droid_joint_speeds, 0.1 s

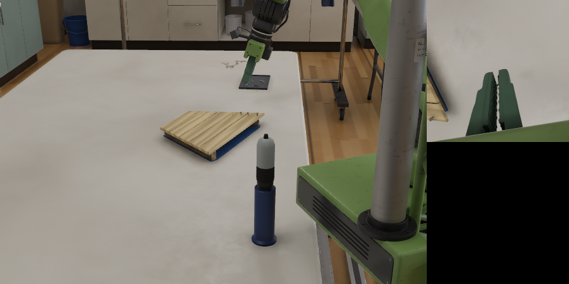R joints 2 46 106 39 27 88, 875 35 834, 12 28 -95, 83 -56 -6, 6. Torso joints 619. Base. Camera -717 714 1381, 86 -31 -39, -35 -94 -2

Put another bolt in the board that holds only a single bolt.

[-0.23, -0.06, 0.09, -0.99, 0.08, 1.17, 1.00, 0.000, 0.000, 0.000, 0.00]
